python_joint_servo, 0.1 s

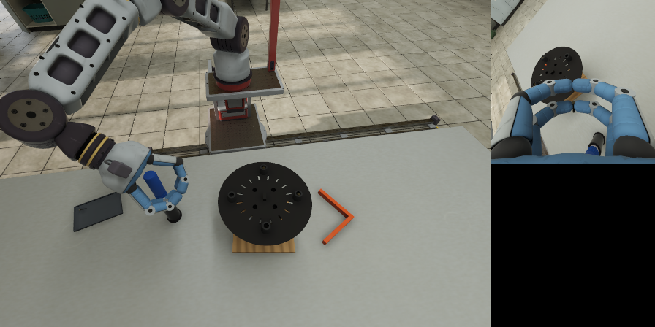R joints 27 51 57 47 86 11, 990 -155 286, 21 71 -67, 71 -58 -39, 0, tips 18 -7 129, 18 7 129, -18 9 130, -18 -9 130. Torso joints 380. Base. Camera 1235 -47 672, -62 6 -78, 13 99 -3
arm.servo_j([0.476, 0.892, 0.996, 0.815, 1.495, 0.194])
arm.gripper.move(0.000)
arm.move_thumb(0.018, -0.007, 0.129)
arm.move_index(0.018, 0.007, 0.129)
arm.move_middle(-0.018, 0.009, 0.130)
arm.move_ring(-0.018, -0.009, 0.130)
torso.move(0.380)
base.move(0.000, 0.000, 0.000)

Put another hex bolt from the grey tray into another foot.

arm.servo_j([0.430, 0.890, 1.041, 0.930, 1.495, 0.066])
arm.move_thumb(0.018, -0.007, 0.130)
arm.move_index(0.018, 0.006, 0.129)
arm.move_middle(-0.018, 0.006, 0.129)
arm.move_ring(-0.018, -0.006, 0.129)
